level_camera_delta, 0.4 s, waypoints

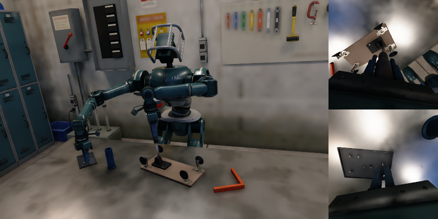R -492 646 1163, 0 100 0, 68 0 -73, 10. L -98 496 1108, 4 100 0, -17 1 99, 36. Base. Camera 677, -3 32 95, 100 10 0

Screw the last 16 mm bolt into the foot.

R500500500500500500501 L500501499500500499464
